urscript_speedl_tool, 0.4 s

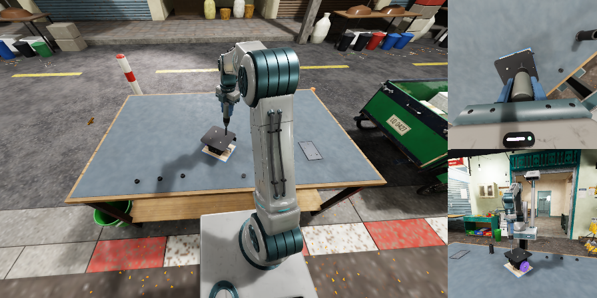R 16 473 617, -1 100 -1, 74 1 -68, 36. Base. Camera 758, 0 78 62, 100 0 0

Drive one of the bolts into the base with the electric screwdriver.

speedl(in_tool([-0.005, 0.000, 0.000, 0.00, 0.00, 0.00]), a=5)
rq_move(195)
set_base([0.000, 0.000, 0.000])
